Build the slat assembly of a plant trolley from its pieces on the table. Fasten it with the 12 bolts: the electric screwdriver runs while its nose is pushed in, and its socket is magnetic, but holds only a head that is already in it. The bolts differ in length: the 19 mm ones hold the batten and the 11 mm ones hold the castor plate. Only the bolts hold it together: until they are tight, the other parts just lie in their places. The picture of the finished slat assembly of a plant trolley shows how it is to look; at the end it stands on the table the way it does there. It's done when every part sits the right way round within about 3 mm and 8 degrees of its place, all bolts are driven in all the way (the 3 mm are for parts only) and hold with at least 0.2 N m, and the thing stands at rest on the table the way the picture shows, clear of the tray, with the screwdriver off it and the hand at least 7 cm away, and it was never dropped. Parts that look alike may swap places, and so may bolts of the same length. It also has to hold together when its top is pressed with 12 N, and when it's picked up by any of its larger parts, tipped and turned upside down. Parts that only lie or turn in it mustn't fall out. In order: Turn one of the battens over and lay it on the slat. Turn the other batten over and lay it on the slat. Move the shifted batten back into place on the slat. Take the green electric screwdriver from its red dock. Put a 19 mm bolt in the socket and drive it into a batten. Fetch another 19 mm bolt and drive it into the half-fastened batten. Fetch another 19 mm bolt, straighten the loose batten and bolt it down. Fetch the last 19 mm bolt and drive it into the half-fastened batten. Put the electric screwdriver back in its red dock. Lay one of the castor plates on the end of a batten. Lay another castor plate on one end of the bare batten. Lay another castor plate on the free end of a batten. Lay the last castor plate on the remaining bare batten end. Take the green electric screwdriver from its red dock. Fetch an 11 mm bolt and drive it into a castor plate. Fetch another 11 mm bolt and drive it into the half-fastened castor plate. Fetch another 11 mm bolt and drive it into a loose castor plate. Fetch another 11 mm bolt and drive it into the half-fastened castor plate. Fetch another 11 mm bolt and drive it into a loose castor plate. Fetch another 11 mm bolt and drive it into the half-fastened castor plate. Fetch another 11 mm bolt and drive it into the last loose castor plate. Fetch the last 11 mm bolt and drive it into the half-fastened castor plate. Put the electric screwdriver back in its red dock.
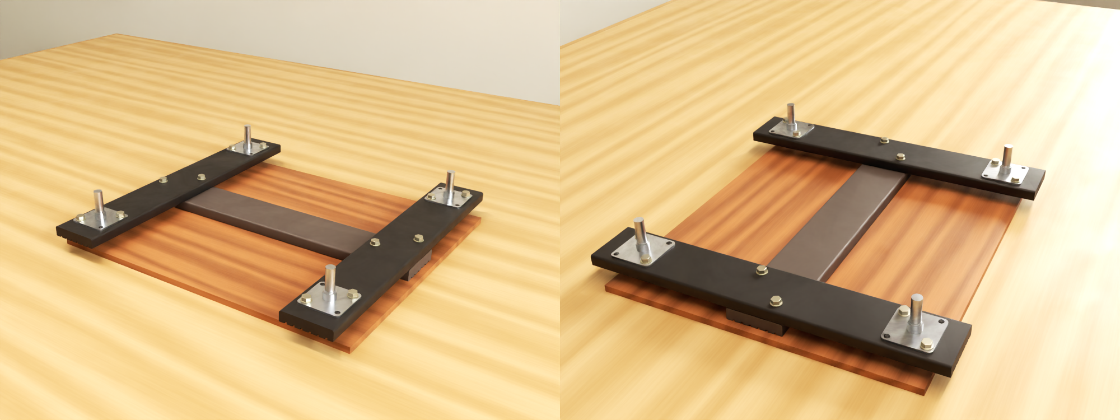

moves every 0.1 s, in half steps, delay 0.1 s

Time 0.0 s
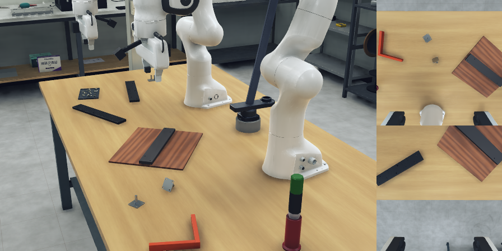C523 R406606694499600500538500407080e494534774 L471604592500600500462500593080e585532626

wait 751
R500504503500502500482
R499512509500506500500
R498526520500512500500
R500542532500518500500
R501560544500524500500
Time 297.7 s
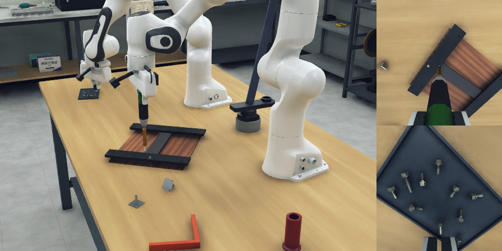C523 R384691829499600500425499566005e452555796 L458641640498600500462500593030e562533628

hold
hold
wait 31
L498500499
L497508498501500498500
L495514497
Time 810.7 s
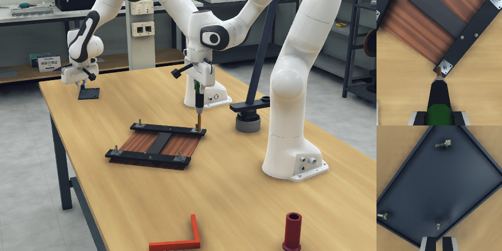C523 R365691828500600500434500425008e444563791 L507649686497600499462500593030e588533628

L501510498
hold
hold
hold
L501510498
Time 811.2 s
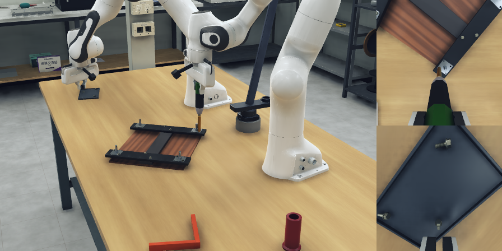C523 R365691828500600500434500425008e444563791 L507649686497600499462500593030e587533629

hold
hold
hold
hold
L503510500
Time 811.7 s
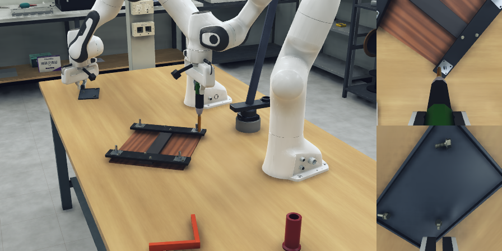C523 R365691828500600500434500425008e444563791 L507649686497600499462500593030e587533629

hold
hold
hold
hold
L501510498
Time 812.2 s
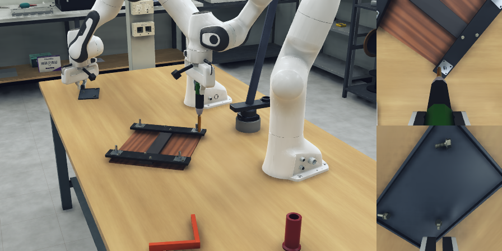C523 R365691828500600500434500425008e444563791 L507649686497600499462500593030e587533629

hold
hold
hold
hold
hold
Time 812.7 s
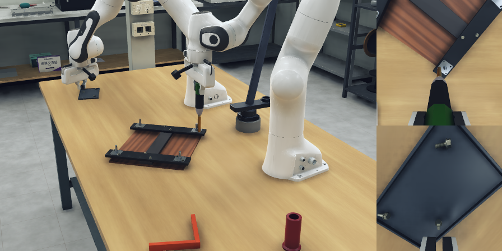C523 R365691828500600500434500425008e444563791 L507649686497600499462500593030e587533629

hold
hold
hold
hold
hold
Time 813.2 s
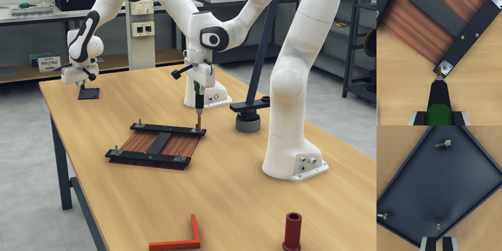C523 R365691828500600500434500425008e444563791 L507649686497600499462500593030e587533629

hold
hold
hold
hold
hold
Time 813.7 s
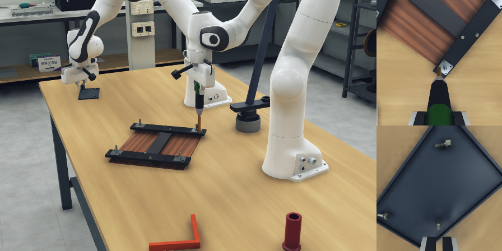C523 R365691828500600500434500425008e444563791 L507649686497600499462500593030e587533629

hold
hold
hold
R500504500
R502512501
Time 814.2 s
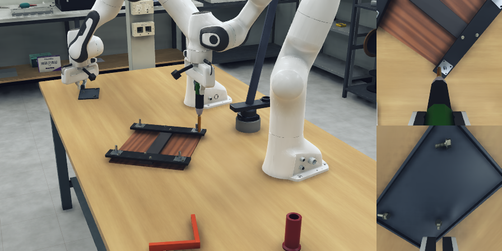C523 R365691828500600500434500425008e444563791 L507649686497600499462500593030e587533629

R502516501500502500500
R502510501
hold
L501508498
hold
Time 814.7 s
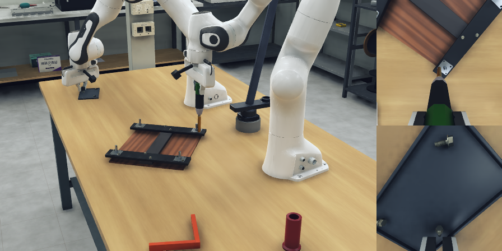C523 R366694828500600500433500426008e443565791 L507649686497600499462500593030e587533629

hold
hold
hold
hold
hold
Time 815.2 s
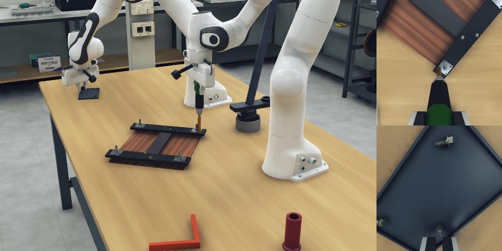C523 R366693828500600500433500426008e443565791 L507649686497600499462500593030e587533629

R500502500
R500504500
hold
R500502500
hold
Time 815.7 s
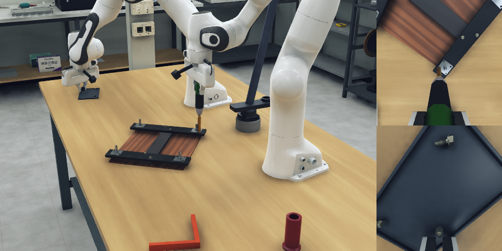C523 R366694828500600500433500426008e443565791 L507649686497600499462500593030e587533629

R500502500
hold
R501502498
R502500497
R506500495
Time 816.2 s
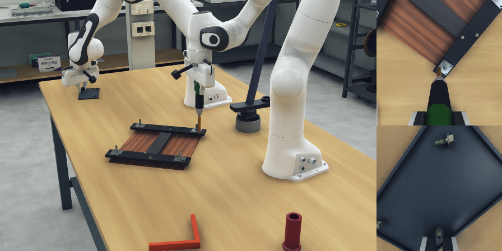C523 R366694828500600500433500426008e443565791 L507649686497600499462500593030e587533629

R506500495
R506500495
R505500496 L503510500
R505500496
R506500495
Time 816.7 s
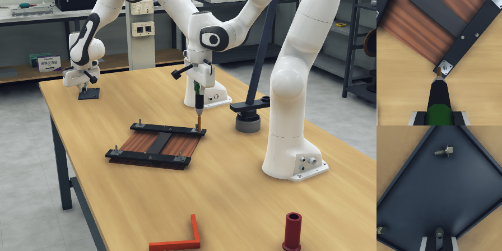C523 R367694827500600500433500426008e444564791 L507649686497600498462500593030e587533629

R506500495 L501508498
R505500496
R506500495 L501510498
R505500493
R503500495
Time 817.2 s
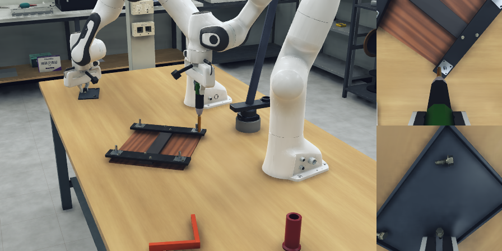C523 R369694825500600500433500426008e444563790 L507649686497600498462500593030e587533629

R501502498
R500502500
R500504500
R500504500
R499504502
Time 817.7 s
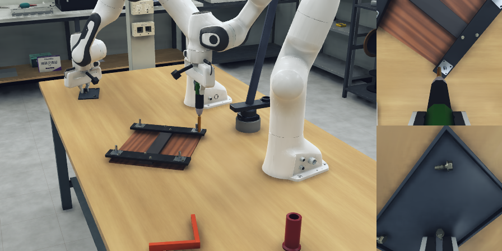C523 R369695825500600500433500426008e444563790 L507649686497600499462500593030e587533629

R499504502
hold
hold
R500502500
R500502500500500500497
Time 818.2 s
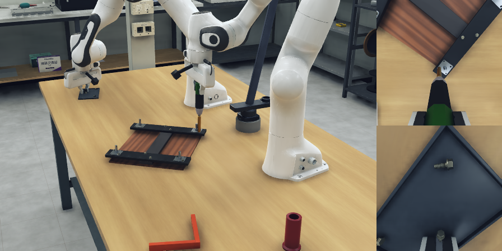C523 R369695825500600500433500426008e444564790 L507649686497600499462500593030e587533629

hold
R500500500500500500497
hold
hold
hold
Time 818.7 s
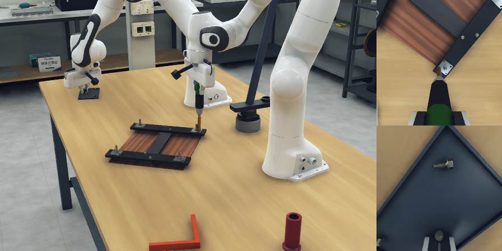C523 R369696825500600500433500426003e444564790 L507649686497600499462500593030e587533629

hold
hold
hold
hold
hold
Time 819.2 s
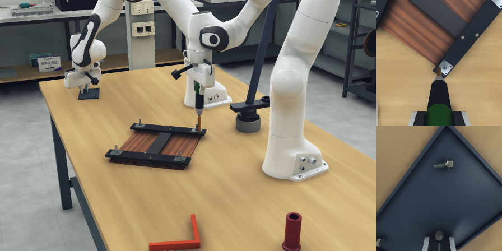C523 R369696825500600500433500426003e444564790 L507649686497600499462500593030e587533629

hold
hold
hold
hold
hold
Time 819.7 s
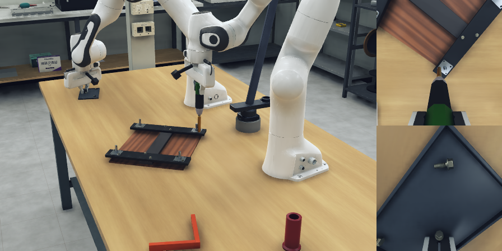C523 R369696825500600500433500426003e444564790 L507649686497600499462500593030e587533629

hold
hold
hold
hold
hold
